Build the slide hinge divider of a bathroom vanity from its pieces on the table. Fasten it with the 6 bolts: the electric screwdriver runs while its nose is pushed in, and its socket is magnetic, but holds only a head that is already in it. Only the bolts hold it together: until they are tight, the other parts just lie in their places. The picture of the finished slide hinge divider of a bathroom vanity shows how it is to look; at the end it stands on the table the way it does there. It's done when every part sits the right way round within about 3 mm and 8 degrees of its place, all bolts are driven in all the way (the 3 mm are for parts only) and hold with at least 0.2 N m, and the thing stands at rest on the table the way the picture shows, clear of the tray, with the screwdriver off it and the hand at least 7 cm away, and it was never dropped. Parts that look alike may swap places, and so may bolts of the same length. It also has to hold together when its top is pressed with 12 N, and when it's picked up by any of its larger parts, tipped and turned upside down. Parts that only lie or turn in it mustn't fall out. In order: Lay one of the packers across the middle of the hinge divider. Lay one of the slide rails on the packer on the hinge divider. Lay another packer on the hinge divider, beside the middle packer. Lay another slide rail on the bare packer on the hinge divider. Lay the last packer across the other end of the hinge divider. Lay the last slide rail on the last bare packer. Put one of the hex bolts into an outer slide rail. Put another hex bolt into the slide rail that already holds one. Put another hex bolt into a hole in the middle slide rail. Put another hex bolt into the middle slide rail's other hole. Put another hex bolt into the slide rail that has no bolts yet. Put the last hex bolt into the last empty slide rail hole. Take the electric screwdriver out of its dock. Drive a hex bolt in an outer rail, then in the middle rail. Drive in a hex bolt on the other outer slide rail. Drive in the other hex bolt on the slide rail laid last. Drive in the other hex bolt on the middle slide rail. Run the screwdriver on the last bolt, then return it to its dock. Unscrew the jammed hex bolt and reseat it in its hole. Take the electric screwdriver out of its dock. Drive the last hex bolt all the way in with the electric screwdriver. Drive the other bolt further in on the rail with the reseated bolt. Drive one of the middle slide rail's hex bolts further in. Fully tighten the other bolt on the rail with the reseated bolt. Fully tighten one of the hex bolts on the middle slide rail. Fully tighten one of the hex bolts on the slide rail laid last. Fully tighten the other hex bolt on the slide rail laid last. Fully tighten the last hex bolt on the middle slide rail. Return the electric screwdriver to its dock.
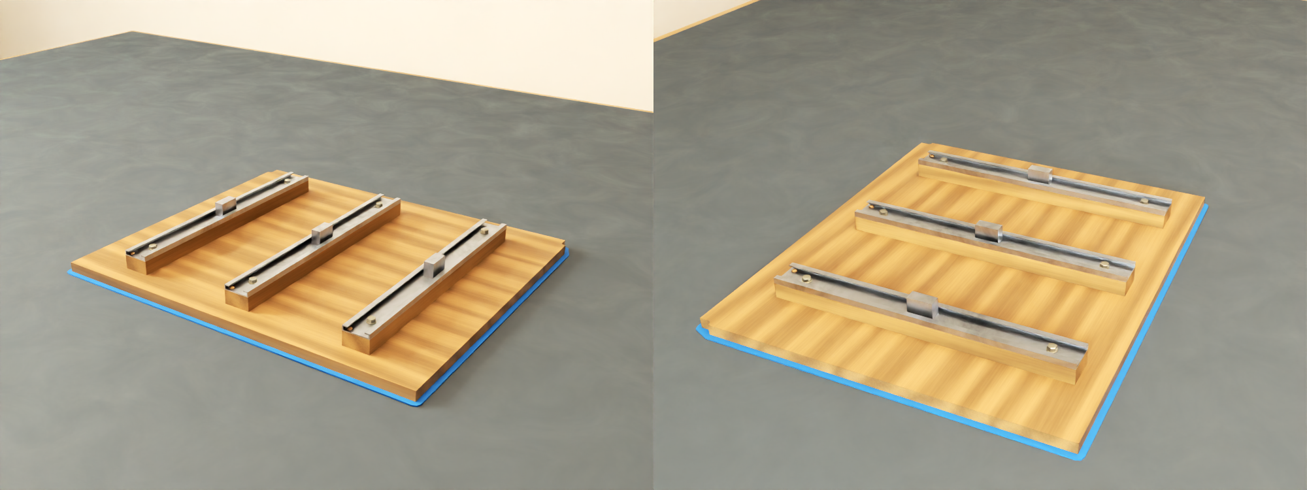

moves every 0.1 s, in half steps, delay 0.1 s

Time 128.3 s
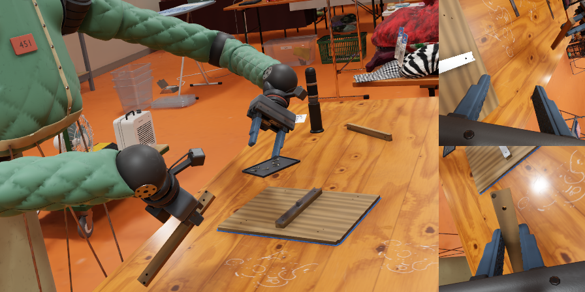C517 R472622541528569567564539433020e337562466 L507618613469555422428433482056e489579777

R543486536529520512500e542534512 L478486491485486532500
R542484539529518512500 L477486489485488532500
R543484536530516514500 L478486489486490534500
R543484536532516515500 L478488489486492534500
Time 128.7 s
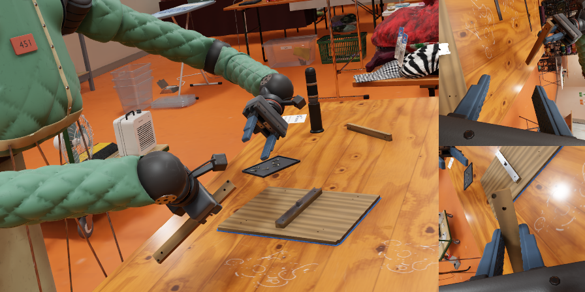C517 R483619549532554577548561437020e346570469 L502615609466536413451415484056e483587778

R542484535530514514500 L480486488488492533500
R541484535531514516500 L478486489488494533500
R543482536531512516500 L480486488486494534500
R545480535531512516500 L479488486487496536500e476548479
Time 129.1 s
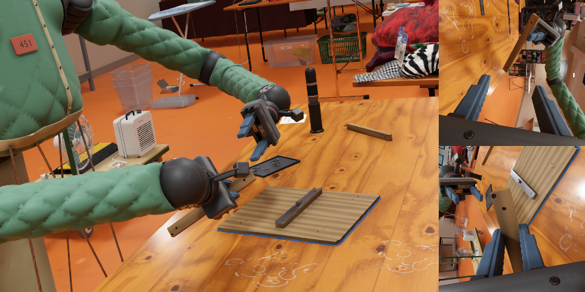C517 R491616556535542584536577447020e351576472 L498612607463522410471405489056e479593777

R543480532531510518500 L482488482486498534500
R540484531531508518500 L482488478488498529500
R541486533531508518500 L482492473494498519500
R541484533531506518500 L484494472
